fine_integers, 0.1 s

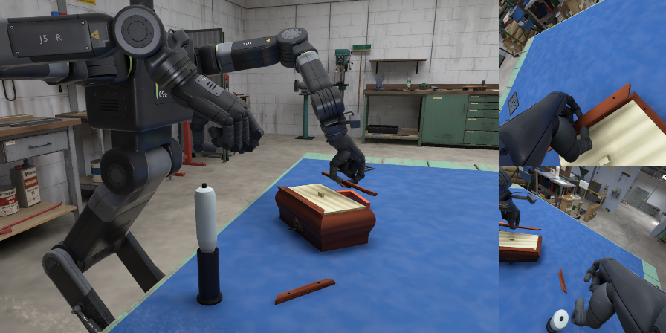R 390 -338 274, -5 26 -96, 99 17 0, 20, tips 17 22 107, 17 71 108, 6 43 74, -10 40 66, -21 39 60. L 527 93 116, -21 -14 -97, -71 -65 25, 8, tips 17 -31 107, 18 -62 108, 6 -45 63, -10 -42 56, -22 -42 52. Base. Camera 639 -885 401, -35 91 -24, 93 36 -1
38972,-33763,27444,-18842,-22399,-2499,2029,1697,2203,10683,1678,7118,10760,626,4347,7384,-977,4011,6582,-2116,3873,5954,52708,9252,11580,26679,-11818,-1946,798,1749,-3050,10659,1792,-6201,10831,642,-4496,6350,-1012,-4245,5643,-2174,-4180,5155,0,0,0

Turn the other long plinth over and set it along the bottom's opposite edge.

38943,-33721,27465,-18845,-22407,-2500,2075,1704,2184,10682,1680,7123,10755,628,4343,7350,-979,4016,6564,-2100,3880,5911,52738,9224,11325,26716,-11884,-1946,0,1801,-3251,10462,1878,-5602,10536,643,-4498,6342,-1030,-4268,5614,-2129,-4136,5199,1,-18,1
